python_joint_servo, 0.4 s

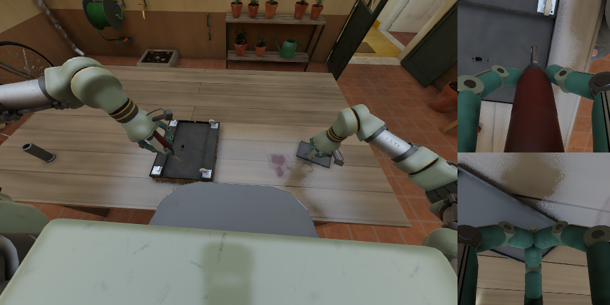R joints 47 57 -56 104 -147 104 116, 471 -338 795, 10 5 -99, 31 95 7, 0, tips 0 -9 131, 7 4 131, -7 3 131. L joints 94 66 -94 132 -107 87 -102, 360 229 954, 0 -30 -96, -78 -60 19, 25, tips 0 22 145, 15 -12 144, -19 -8 144. Torso joints 349. Base. Camera 94 5 1370, 53 4 -85, 7 -100 0
right.servo_j([0.822, 0.987, -0.977, 1.819, -2.557, 1.811, 2.028])
right.gripper.move(0.000)
right.move_thumb(0.000, -0.009, 0.131)
right.move_index(0.007, 0.004, 0.131)
right.move_middle(-0.007, 0.003, 0.131)
left.servo_j([1.649, 1.161, -1.636, 2.307, -1.865, 1.521, -1.779])
left.gripper.move(0.025)
left.move_thumb(0.000, 0.022, 0.145)
left.move_index(0.015, -0.012, 0.144)
left.move_middle(-0.019, -0.008, 0.144)
torso.move(0.349)
base.move(0.000, 0.000, 0.000)

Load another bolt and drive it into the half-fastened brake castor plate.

right.servo_j([0.896, 0.998, -1.088, 1.864, -2.392, 1.677, 1.431])
right.move_thumb(0.000, -0.007, 0.130)
right.move_index(0.004, 0.002, 0.129)
right.move_middle(-0.004, 0.002, 0.130)
left.servo_j([1.435, 1.050, -1.552, 2.190, -1.641, 1.061, -1.538])
left.gripper.move(0.010)
left.move_thumb(0.000, 0.001, 0.134)
left.move_index(-0.010, 0.004, 0.125)
left.move_middle(0.008, 0.006, 0.125)
